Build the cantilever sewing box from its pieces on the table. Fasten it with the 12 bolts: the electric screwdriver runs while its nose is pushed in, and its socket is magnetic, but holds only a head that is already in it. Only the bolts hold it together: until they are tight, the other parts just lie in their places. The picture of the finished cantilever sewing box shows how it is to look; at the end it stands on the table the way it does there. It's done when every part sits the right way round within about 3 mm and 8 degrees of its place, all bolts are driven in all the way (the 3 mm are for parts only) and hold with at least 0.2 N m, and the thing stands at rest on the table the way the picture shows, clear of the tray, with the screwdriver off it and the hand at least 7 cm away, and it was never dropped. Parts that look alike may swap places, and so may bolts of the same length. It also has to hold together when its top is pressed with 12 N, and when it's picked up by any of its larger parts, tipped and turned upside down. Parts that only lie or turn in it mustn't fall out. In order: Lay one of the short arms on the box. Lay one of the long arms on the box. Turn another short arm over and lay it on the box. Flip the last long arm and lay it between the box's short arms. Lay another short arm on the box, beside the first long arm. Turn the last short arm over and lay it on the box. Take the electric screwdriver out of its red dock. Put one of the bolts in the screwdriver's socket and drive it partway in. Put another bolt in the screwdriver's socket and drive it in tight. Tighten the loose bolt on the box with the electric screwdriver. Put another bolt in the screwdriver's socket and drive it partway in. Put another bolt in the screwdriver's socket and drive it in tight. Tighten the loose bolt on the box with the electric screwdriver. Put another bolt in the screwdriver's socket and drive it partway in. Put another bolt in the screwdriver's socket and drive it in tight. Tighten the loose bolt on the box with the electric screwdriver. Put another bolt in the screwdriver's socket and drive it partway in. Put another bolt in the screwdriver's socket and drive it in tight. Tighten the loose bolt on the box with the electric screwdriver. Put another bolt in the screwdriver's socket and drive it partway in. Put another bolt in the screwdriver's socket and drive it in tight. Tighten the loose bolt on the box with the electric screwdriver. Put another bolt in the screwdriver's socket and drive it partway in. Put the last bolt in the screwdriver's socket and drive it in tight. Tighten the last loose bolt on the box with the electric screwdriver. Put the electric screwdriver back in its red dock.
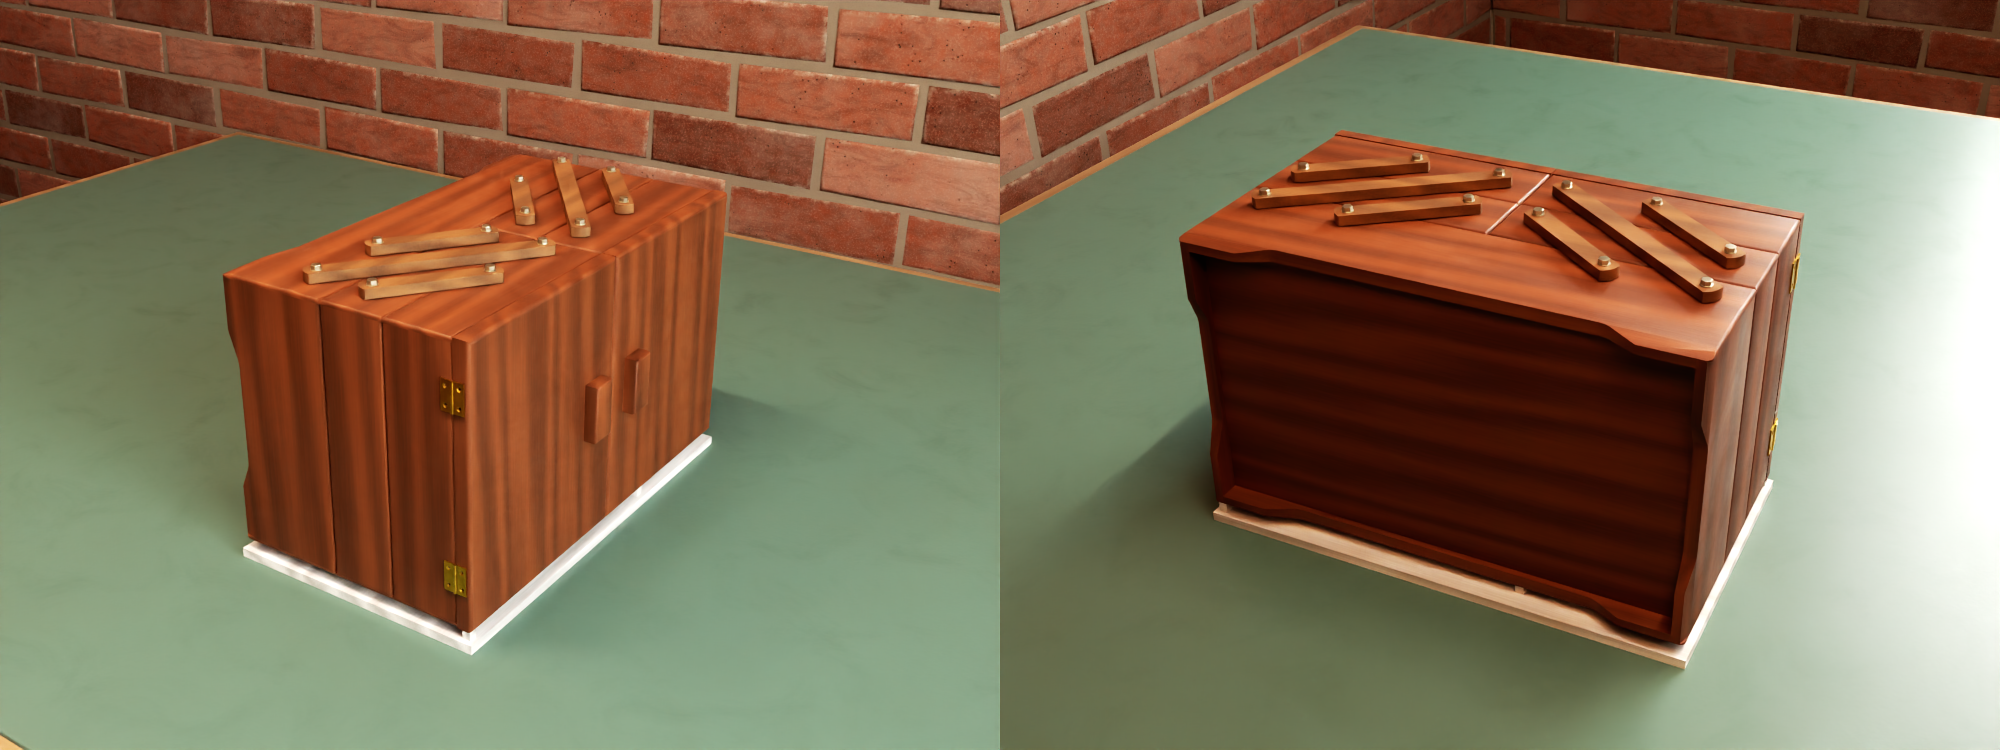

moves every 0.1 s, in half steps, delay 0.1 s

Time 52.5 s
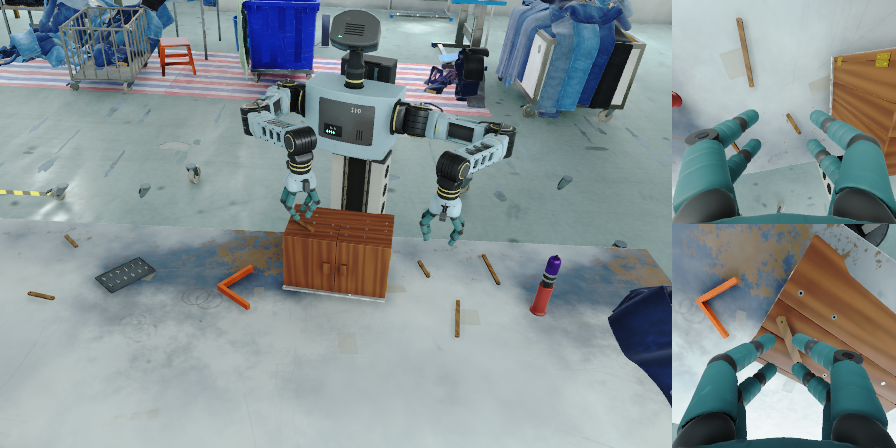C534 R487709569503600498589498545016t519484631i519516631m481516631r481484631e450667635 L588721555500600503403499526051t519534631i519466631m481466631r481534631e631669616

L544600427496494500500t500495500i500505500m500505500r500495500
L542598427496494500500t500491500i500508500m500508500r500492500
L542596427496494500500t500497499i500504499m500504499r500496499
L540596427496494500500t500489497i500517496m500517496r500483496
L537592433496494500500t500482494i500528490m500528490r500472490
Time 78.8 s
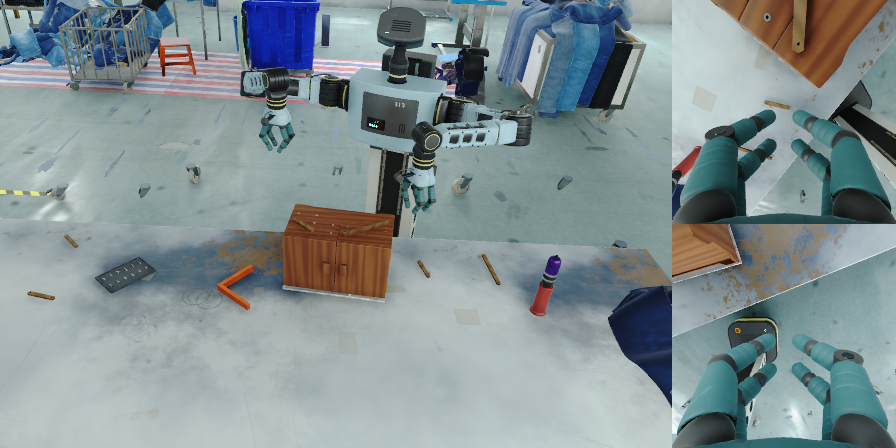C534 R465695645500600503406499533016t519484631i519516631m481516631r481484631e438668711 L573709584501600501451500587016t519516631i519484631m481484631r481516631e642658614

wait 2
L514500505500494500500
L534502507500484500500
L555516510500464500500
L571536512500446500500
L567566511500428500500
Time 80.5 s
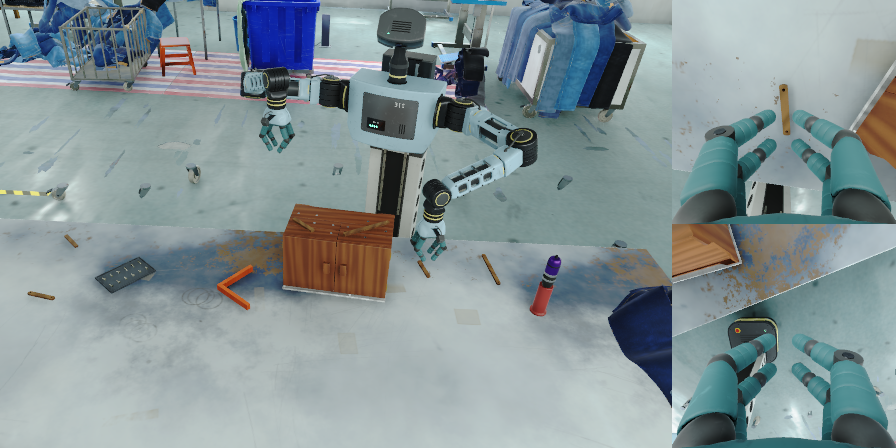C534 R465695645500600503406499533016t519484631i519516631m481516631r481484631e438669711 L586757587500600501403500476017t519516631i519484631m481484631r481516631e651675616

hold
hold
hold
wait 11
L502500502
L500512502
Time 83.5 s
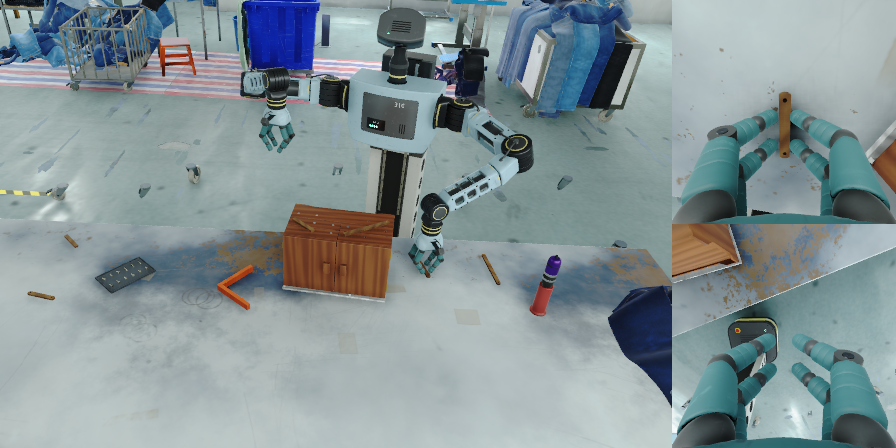C534 R465695645500600503406499533016t519484631i519516631m481516631r481484631e438669711 L586766587500600501404500473009t519512631i519487631m481487631r481513631e649678615

Lt500499500i500501500m500506500r500499500
Lt500495498i500508497m500508497r500493497
Lt500494497i500510496m500509496r500491496
Li500509496
Li500507497
Lt500497499i500505498m500506497r500495498
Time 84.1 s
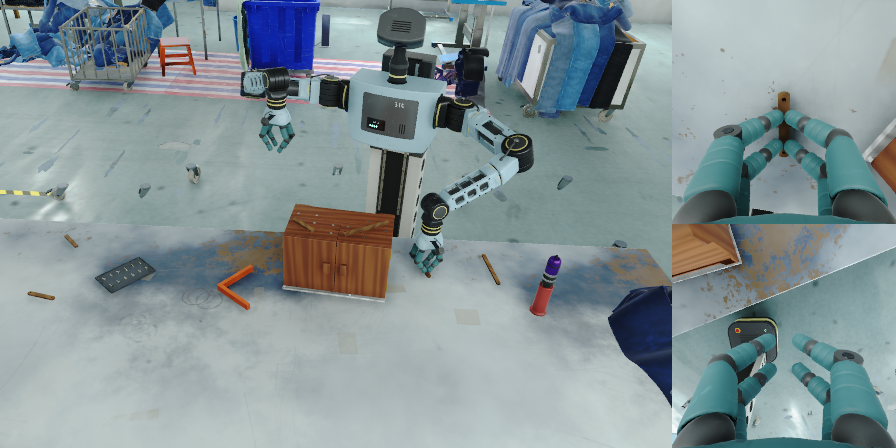C534 R465695645500600503406499533016t519484631i519516631m481516631r481484631e438669711 L586766587500600501404500473000t519507629i519494629m481493629r481506629e649678615

Lt500496499i500506498m500507497r500494498
Lt500495498i500508497m500508496r500493497
Li500509496m500509496r500492496
Lt500495497i500510495m500510495r500491495
Lt500494497i500511494m500511495r500489495
Lt500493497i500513494m500512494r500488494
L500502500m500513494r500487494
L500498500t500492497i500515493m500515493r500486493
L500494500t500491496i500516492m500516492r500485492
L500490502t500490495i500517491m500517491r500483491
L500482504i500518490m500518490r500482490
L502476504t500489494i500519489m500519489r500481489
L502470502t500488493i500520488m500520488r500480488e502484500
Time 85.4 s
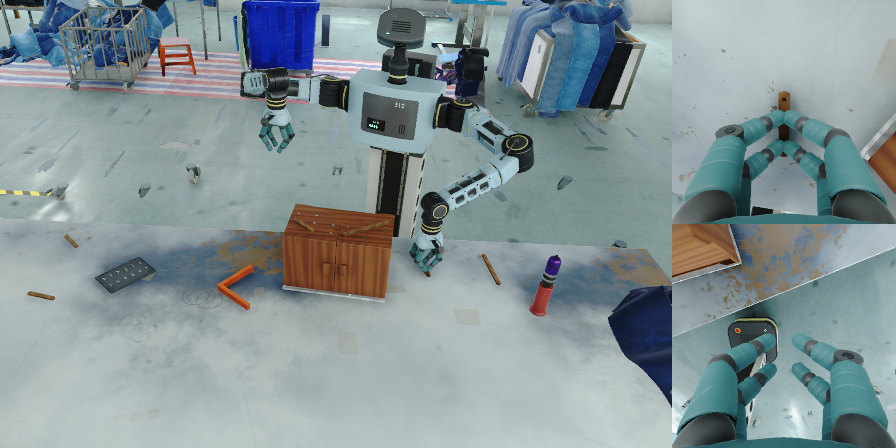C534 R465695645500600503406499533016t519484631i519516631m481516631r481484631e438669711 L586764587499600501404500473000t519506629i519494630m481494629r481506629e650677616

L502468502t500487493i500521487m500521487r500479488
L502476502i500522486m500522486r500478486
Lt500486492i500523485m500523485r500477486
L502494502t500485491i500524484m500524484r500476485
Lt500484491i500525483m500525483r500475484
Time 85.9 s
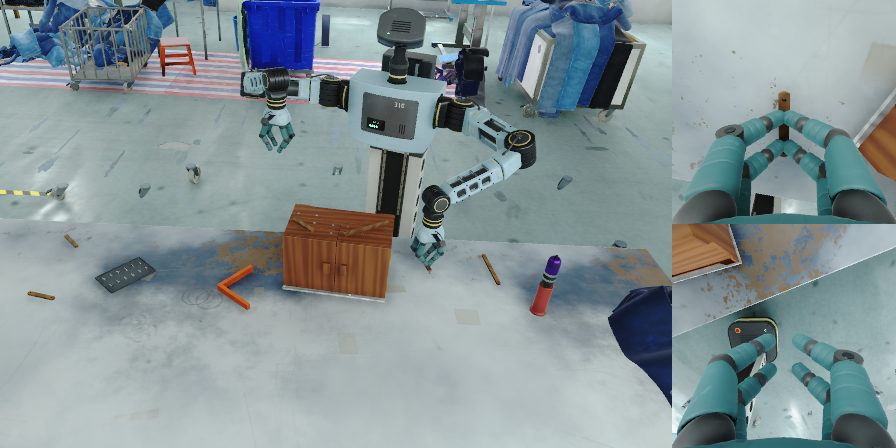C534 R465695645500600503406499533016t519484631i519516631m481516631r481484631e438669711 L586759587499600501404500473000t519506629i519494629m481494629r481506629e651675616

Li500526482m500526482r500474483
Lt500483490i500527482m500527482r500473482
Lt500482489i500528480m500528480r500472481
Lt500481489i500529480m500529480r500471480
Lt500481488i500530478m500530478r500470479
Lt500480487i500531477m500531477r500469478
Lt500479487i500532476m500532476r500469477
R504500500498500498500 L500486500502502504500i500533475m500532475r500468476
R508498499497500492500 L502468500505504510500t500478486i500533474m500533474r500467475
R512498497495500488500 L502452500507506517500t500477485i500534473m500534473r500466474
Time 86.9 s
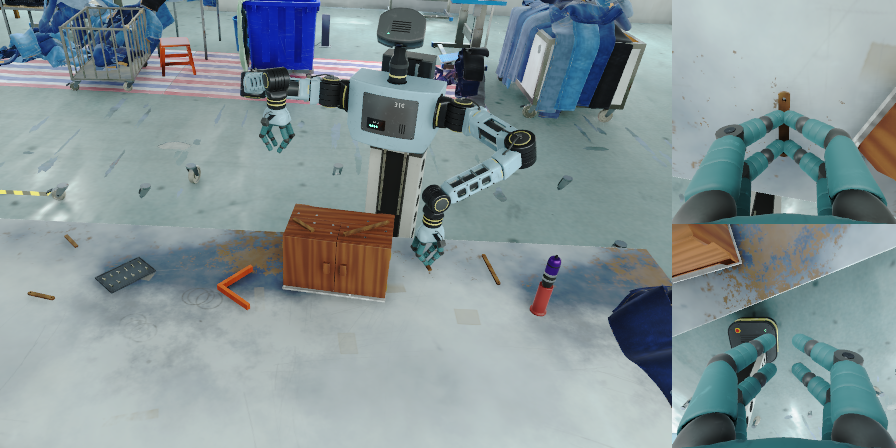C534 R465695644500600503406499533016t519484631i519516631m481516631r481484631e438669711 L586758587498600501404499474000t519506629i519494630m481494629r481506629e652674617

R514498497495500488500 L502446500507508519500
R516498497495500486500 L502444500506508521500
R518498497493500483500 L502444500506508521500
R522496496492500479500 L502442500506508521500
R525496494490500477500 L502442500506510521500
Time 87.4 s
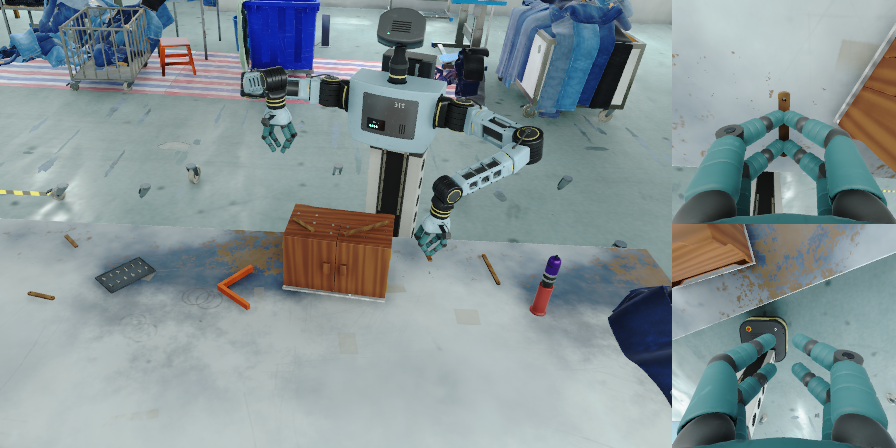C534 R468695643511599499406511533016t519484631i519516631m481516631r481484631e438669713 L586747587485599506403486479000t519506629i519494630m481494629r481506629e659673621

R527498492490500475500 L502440500506510521500
R527498490490500473500 L502440500506508521500
R527498490490500473500 L504440500506508521500
R529498490488500471500 L504440502506508523500
R529498492488500471500 L504440502506508523500
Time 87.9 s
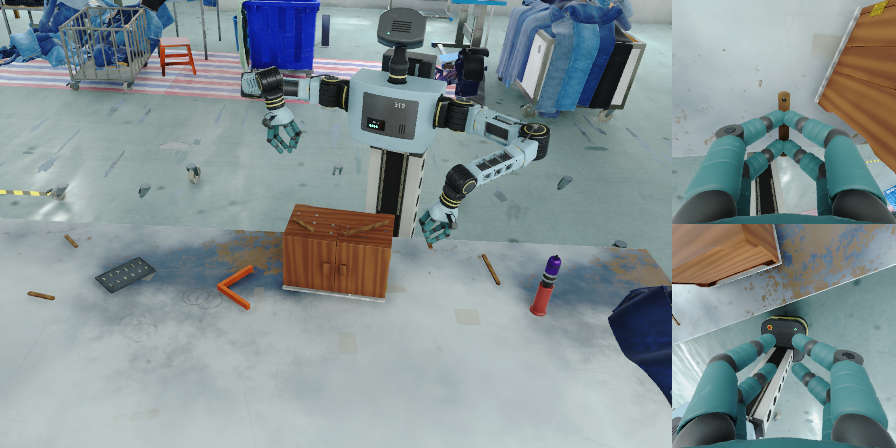C534 R474695641529595492410530532016t519484631i519516631m481516631r481484631e438671716 L586734586471595512405473484000t519506629i519494630m481494629r481506629e664672626

R529498492488500471500 L504438502506508523500
R529498492488502469500 L502436500506508523500
R531498490486500469500 L500438500504510522500e509490511
R531496490486500469500 L498438500504510524500
R531496490488500469500 L498440502504508524500
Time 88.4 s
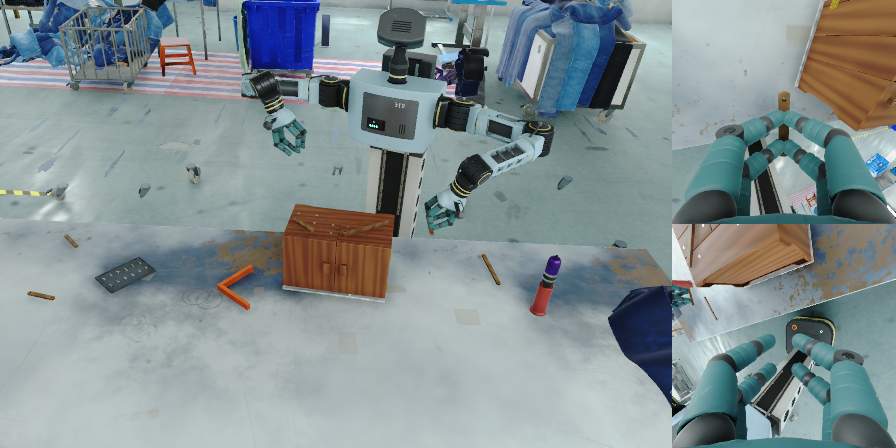C534 R481694638549586484419551528016t519484631i519516631m481516631r481484631e438673720 L586721587457588518410458489000t519505629i519494629m481494629r481505629e667670629

R531496490488502469500 L498442504504508524500
R531496488488502469500 L496446506504508522500
R531498488488500469500 L493450507504508522500
R531498490488500469500 L489452509504508524500
R531498490486500469500 L485458511504506524500
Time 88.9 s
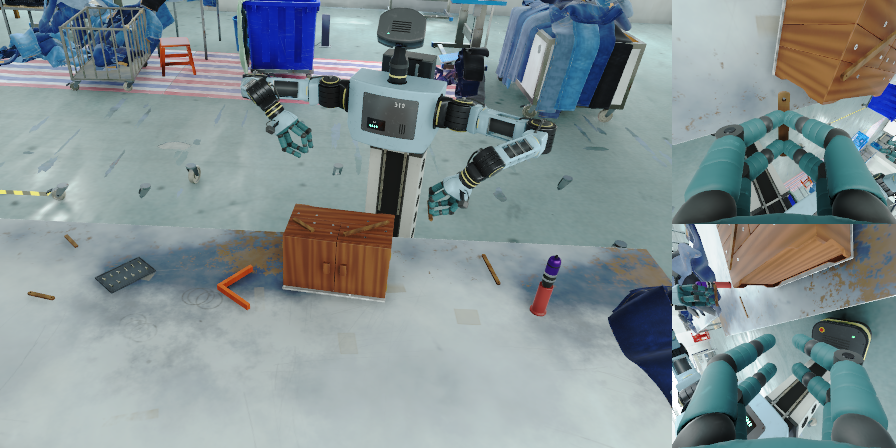C534 R488693635566571477433570524016t519484631i519516631m481516631r481484631e438674723 L585709587443579523418444492000t519505629i519494629m481494629r481505629e668670630

R533500491486500469500 L483460515502506524500
R531500488486500469500 L480464519502506524500
R531500488488500469500 L476468520502506524500
R529500488488502469500 L474470522502506524500
R531498490488502469500 L470472522502506524500
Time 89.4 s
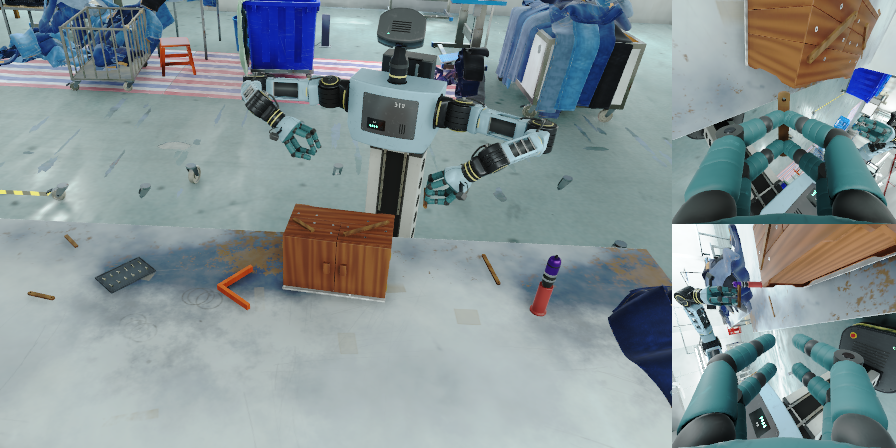C534 R495692633580553472450585516016t519484631i519516631m481516631r481484631e438676725 L580701590432568527428430495000t519505629i519494629m481494629r481505629e669671632

R531498490488502469500 L468476524502506524500
R531498490488500469500 L464480525502506526500
R531500488488500469500e500506494 L462484529502506526500
R533500489488500471500 L457486531502506526500
R535500491488500473500 L455488533502504524500
